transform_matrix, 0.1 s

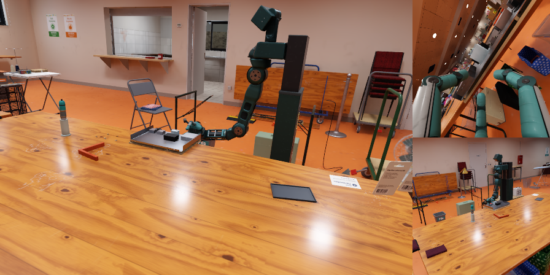R 396 237 6, -2 100 0, 0 0 -100, 55, tips 0 -36 152, 31 18 153, -31 18 153. Base. Camera -241 1488 494, 36 -87 -34, -92 -40 5
matrix: 1.000 0.001 -0.017 0.396 0.017 0.002 1.000 0.237 0.001 -1.000 0.002 0.006; gripper: 0.055; thumb: 0.000 -0.036 0.152; index: 0.031 0.018 0.153; middle: -0.031 0.018 0.153
base: 0.000 0.000 0.000

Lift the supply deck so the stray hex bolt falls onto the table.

matrix: 1.000 0.002 -0.010 0.398 0.010 0.002 1.000 0.246 0.002 -1.000 0.002 0.002
